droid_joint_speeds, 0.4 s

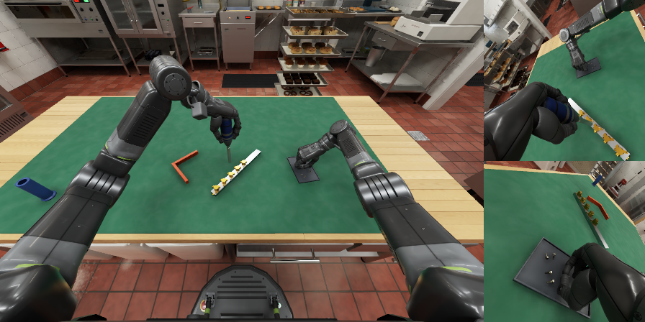R joints 62 23 -28 30 74 -95 -105, 565 -280 -3, 0 4 -100, -15 99 4, 0, tips 18 40 105, 19 54 106, 6 44 67, -10 42 59, -21 41 54. L joints 67 23 -40 101 67 -92 -2, 495 47 253, 3 0 -100, -50 87 -2, 24, tips 20 -26 124, 24 -67 125, 7 -64 124, -10 -43 56, -22 -42 50. Torso joints 262. Base. Head 0 46. Camera 107 0 588, 65 0 -76, 0 -100 0

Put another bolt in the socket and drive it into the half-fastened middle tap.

[-0.01, 0.06, 0.03, 0.22, 0.02, -0.10, 0.16, 1.00, 0.000, -0.002, 0.002, 0.000, 0.000, 0.000, 0.000, 0.000, -0.006, 0.000, 0.000, 0.000, 0.000, 0.000, 0.000, 0.00, 0.00, 0.00, 0.01, 0.00, 0.00, 0.00, 0.90, 0.000, 0.000, 0.000, 0.000, 0.000, 0.000, 0.000, 0.000, 0.000, 0.000, 0.000, 0.000, 0.000, 0.000, 0.000, 0.000, 0.000, 0.000, 0.000, 0.00, 0.00]
